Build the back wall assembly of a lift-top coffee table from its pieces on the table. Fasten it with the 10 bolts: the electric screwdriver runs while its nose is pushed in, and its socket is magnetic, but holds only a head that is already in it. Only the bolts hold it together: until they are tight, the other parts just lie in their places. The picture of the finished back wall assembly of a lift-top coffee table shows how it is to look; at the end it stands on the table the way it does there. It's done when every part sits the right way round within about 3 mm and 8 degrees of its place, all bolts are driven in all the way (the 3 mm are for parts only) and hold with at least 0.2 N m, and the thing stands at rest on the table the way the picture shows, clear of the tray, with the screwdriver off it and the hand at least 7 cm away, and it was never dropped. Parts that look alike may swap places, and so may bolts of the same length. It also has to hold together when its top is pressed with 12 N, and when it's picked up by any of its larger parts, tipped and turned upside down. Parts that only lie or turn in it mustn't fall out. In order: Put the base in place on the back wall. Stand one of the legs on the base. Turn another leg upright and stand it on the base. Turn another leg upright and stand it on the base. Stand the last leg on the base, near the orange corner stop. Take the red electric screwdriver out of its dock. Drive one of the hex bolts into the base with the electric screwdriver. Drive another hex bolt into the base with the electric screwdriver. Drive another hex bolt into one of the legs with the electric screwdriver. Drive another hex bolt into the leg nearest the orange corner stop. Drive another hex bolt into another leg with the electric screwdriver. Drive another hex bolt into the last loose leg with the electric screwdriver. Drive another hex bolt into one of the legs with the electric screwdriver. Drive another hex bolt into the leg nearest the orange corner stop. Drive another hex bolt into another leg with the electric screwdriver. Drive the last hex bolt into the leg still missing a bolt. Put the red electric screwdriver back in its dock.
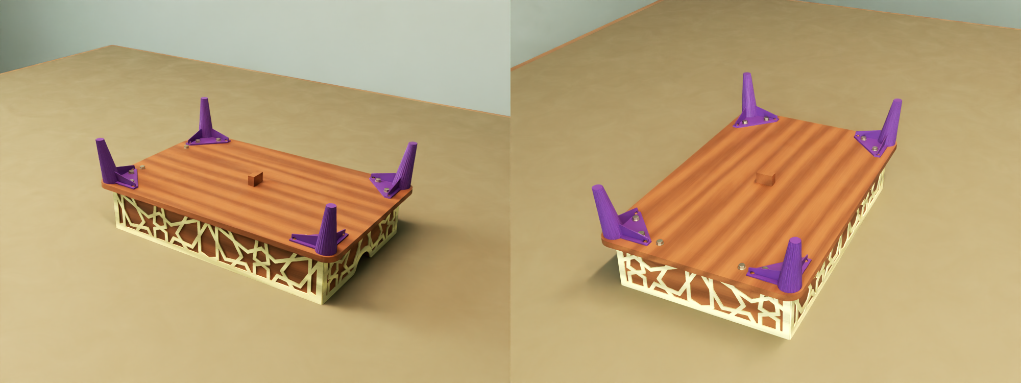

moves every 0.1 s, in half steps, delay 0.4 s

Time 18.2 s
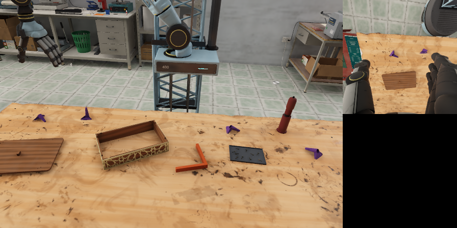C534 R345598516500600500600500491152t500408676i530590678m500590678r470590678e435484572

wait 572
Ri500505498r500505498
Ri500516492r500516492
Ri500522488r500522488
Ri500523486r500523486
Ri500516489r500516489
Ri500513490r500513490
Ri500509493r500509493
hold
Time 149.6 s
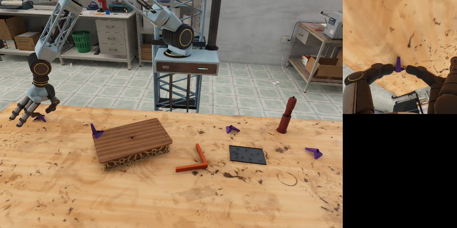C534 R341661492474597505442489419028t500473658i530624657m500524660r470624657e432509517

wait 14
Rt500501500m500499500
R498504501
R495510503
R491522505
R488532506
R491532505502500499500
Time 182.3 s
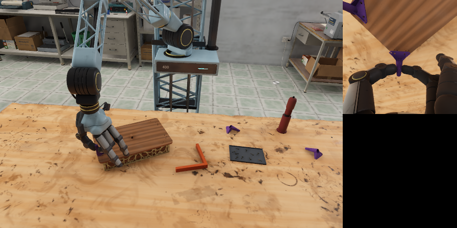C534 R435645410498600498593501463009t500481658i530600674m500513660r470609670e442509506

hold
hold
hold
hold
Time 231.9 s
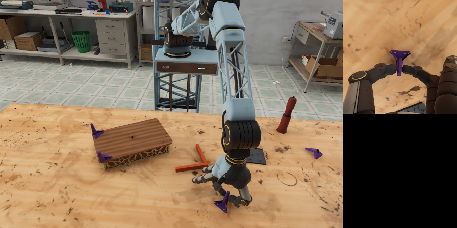C534 R550667376501600500431501573010t500481658i530619662m500514661r470624658e541529469

Rt500503498i500494505m500494497r500494505
Ri500495504m500495498r500496503
Rt500503499r500497502
Ri500499501r500497502
hold
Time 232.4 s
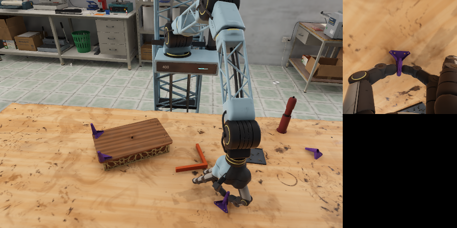C534 R550667376501600500431501573009t500480657i530615665m500513660r470616665e541529469

Ri500499501
hold
Rr500503498
hold
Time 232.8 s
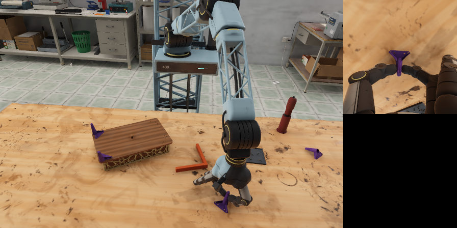C534 R550667376501600500431501573009t500481657i530612668m500513660r470608670e541529469

hold
hold
hold
Ri500501499
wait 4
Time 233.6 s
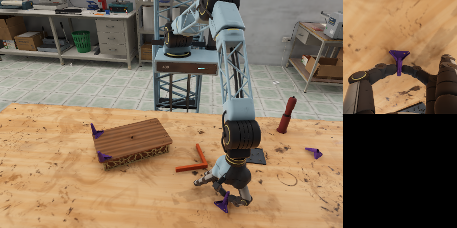C534 R550667376501600500431501573009t500481657i530610669m500513660r470610669e541529469

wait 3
R500496500
R500492500
R500488500
R500488500e493492504
R498486501
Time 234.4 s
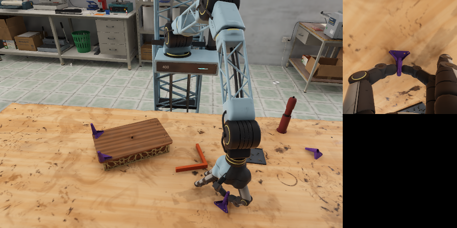C534 R550667376501600500431501573009t500481657i530607671m500513660r470610669e541529469

R496482505
R491470514500498500500
R483460527501494502500
R470452547503488501500
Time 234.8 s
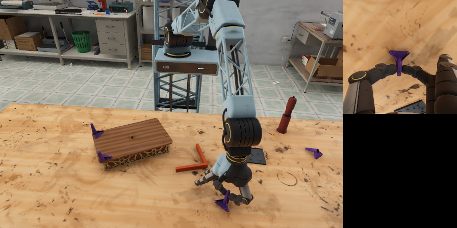C534 R550665376501600500431501573009t500481657i530607671m500513660r470610669e541528470

R458452567505486502500
R448456582505484502500
R444460588504482503500
R444466591504482503500
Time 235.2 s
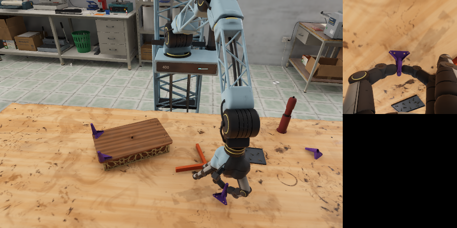C534 R547659380500600500429500571009t500481657i530607671m500513660r470610669e539523473

R444470592505484502500
R443476593504486500500e459440546
R440480592504488500500
R439482595503488501500
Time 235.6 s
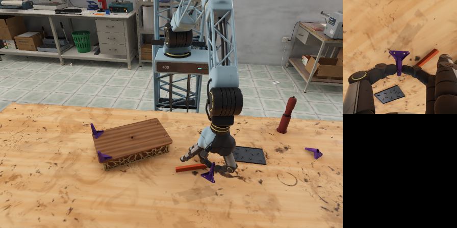C534 R537650397499600501421498562009t500481657i530607671m500513660r470610669e534507482

R441484594503488501500
R439486595502488499500m500495497
R436486594502490499500
R436488594502492499500
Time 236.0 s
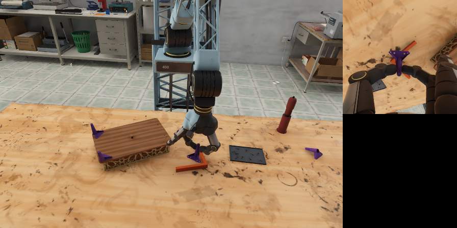C534 R525645416499600503416497554009t500481657i530607671m500513660r470610669e526494492

R441490594502492499500
R438494593502492499500
R438498593502492499500
R439500595502492499500e457472547
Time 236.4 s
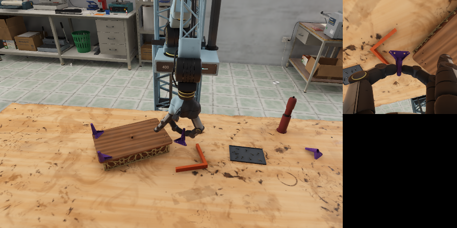C534 R513642435499600503412498547009t500481657i530607671m500513660r470610669e519484503

R442500596501492497500
R441502594499494498500
R442506591499496498500
R449512579502496499500
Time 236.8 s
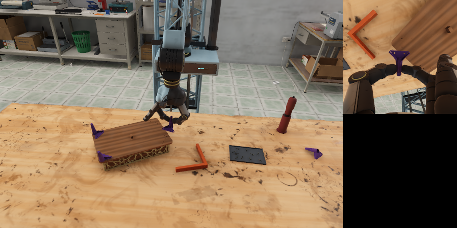C534 R500641454500600503409499542009t500481657i530607671m500513660r470610669e511476514

R459516564502496499500
R473520543502498499500
R485518524
R494512510
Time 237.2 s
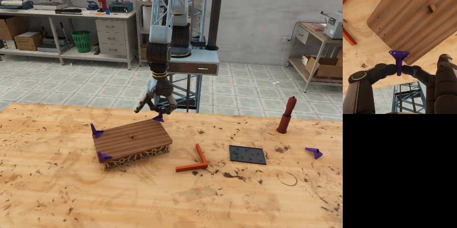C534 R488642473501600502407501538009t500481657i530607671m500513660r470610669e503471524

hold
R500500500
hold
hold
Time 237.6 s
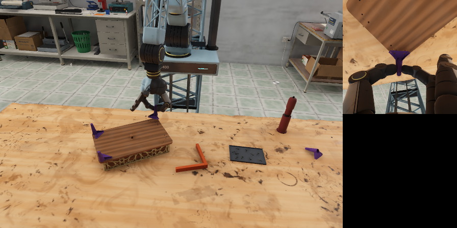C534 R483646481502600502407501536009t500481657i530607671m500513660r470610669e498471525

hold
hold
hold
hold
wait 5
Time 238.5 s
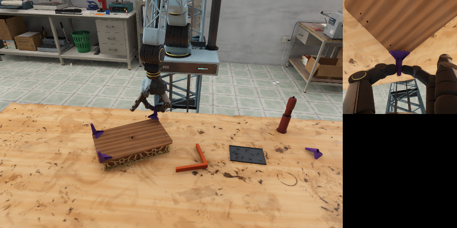C534 R483646481502600503407501536009t500481657i530607671m500513660r470610669e498472524

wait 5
R500504500
R500508500499498503500
R499514503
R501518502498498505500
R499516503
R503512501
R501508502
R500506500
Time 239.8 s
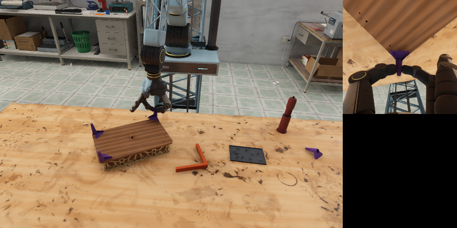C534 R483648481501600502407500536009t500481657i530607671m500513660r470610669e498472523

R500506500
hold
R498504501
hold
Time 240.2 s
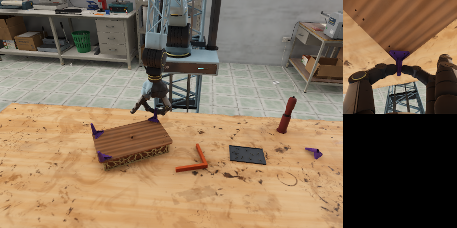C534 R483651482499600502406498535009t500481657i530607671m500513660r470610669e499474520

R500502500
hold
hold
hold
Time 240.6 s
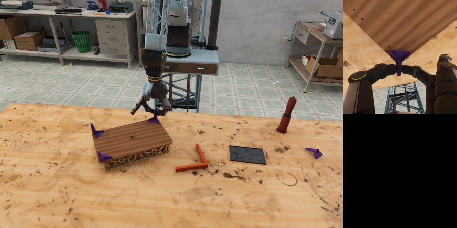C534 R483652482499600502406498535009t500481657i530607671m500513660r470610669e499474519

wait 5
Ri500504497m500496498
Rt500501500i500502499m500498499
Rt500499500i500501500m500501500
hold
Rt500499500m500501500
Rt500499500
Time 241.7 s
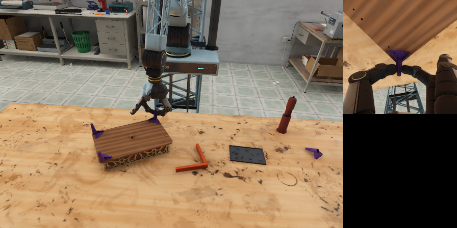C534 R483652482499600502406498535009t500481657i530607671m500513660r470610669e499474519

Rt500497500m500502500
Rt500493500i500505497m500508500r500503498
Rt500491501i500511492m500511500r500507494
Rt500494500i500510493r500506495
Rt500498500i500508494r500505496
Ri500507494
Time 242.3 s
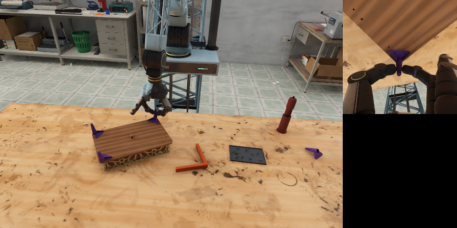C534 R483652482499600502406498535013t500479658i530606671m500515660r470610669e499474519

Rr500513489
Ri500505496
Ri500505496
R500496500t500497501m500503500r500505496
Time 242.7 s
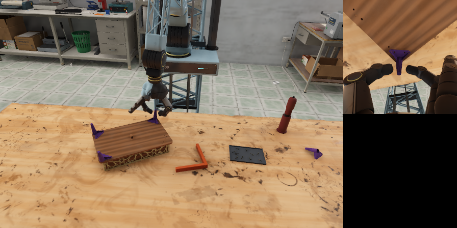C534 R483652482499600502406498535030t500472658i530616664m500525660r470612667e499474519

R500490500t500497500i500505496r500505496
R500480500r500503497
R500472500
R500472500i500502498
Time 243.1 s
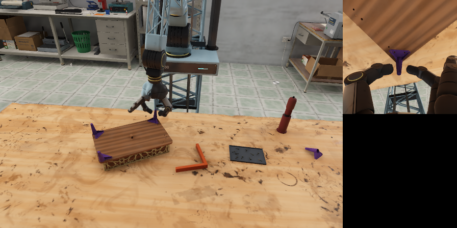C534 R483652482499600502406498535030t500472658i530620661m500526660r470621660e499474519

R500480500r500503497
R499490498
R500496500
Ri500503497
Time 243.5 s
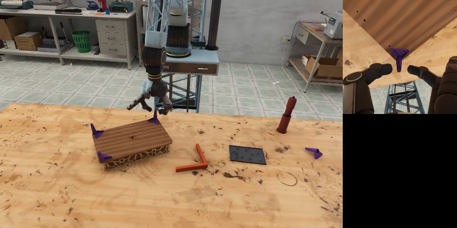C534 R483648482499600502406498535035t500470658i530623659m500528660r470623659e500472523

Rr500504496
hold
hold
Rr500503497
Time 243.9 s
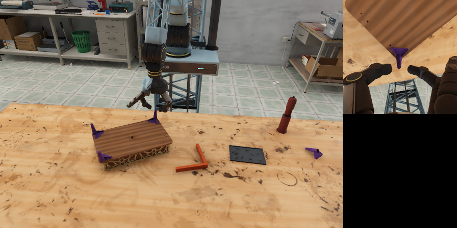C534 R483645482499600502406498535036t500469658i530623659m500529660r470622660e501471525

hold
Rr500503497
hold
hold
Rr500503497
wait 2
Rr500503497
hold
Rr500503497
Rr500503497
Rr500503497
Rr500503497
Rr500503497
Rr500504496
hold
Rr500506495
hold
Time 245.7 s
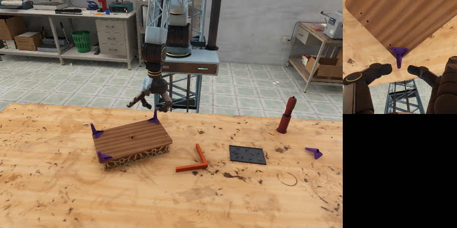C534 R483645482499600502406498535036t500469658i530622659m500529660r470616664e501471525

hold
Rr500505496
Rr500505496
Rr500505496
Rr500504496
Rr500503497
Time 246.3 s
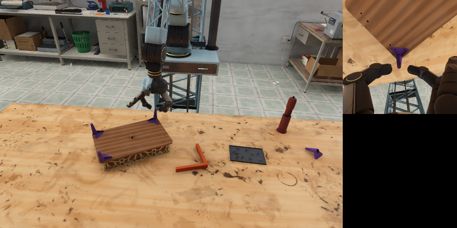C534 R483645482499600502406498535036t500469658i530622659m500529660r470618663e501471525

hold
hold
hold
hold
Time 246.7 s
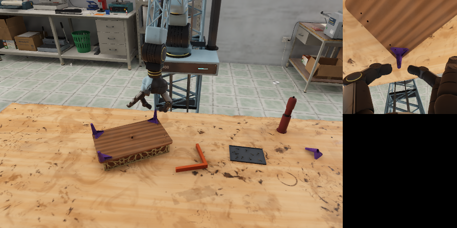C534 R483645482499600502406498535036t500469658i530622659m500529660r470623659e501471525

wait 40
Rt500501500i500502498m500499499
R504494498
R508488498501498502500t500502500i500501499m500496499r500498502
R514484484498486501500t500503499i500497502m500495498r500493506
R517484468498470501500i500495504
R526484450497454499500t500503499i500494505m500496499r500492506
R537484438497442499500i500497503r500492506
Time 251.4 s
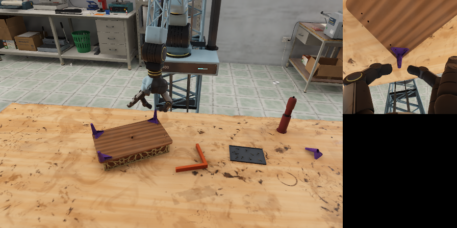C534 R484645481499600502406498535035t500470658i530622660m500528660r470624657e501471526

R548486432496436500500t500502500i500498501m500498500r500492506
R551490430496434500500t500502500i500498501m500498500r500492505
R560492433496434500500t500500501i500510492m500503502r500512490
R565494434496432500500i500512490r500514489e497510477
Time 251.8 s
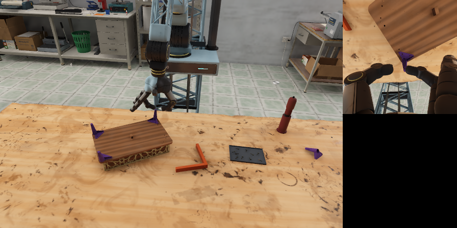C534 R488641474498600500401498512027t500473657i530613667m500523658r470616664e502470527

R570496436496432500500i500512490r500513490
R574496439494434501500i500506495r500505496
R578500441494434501500
R582500446494432501500
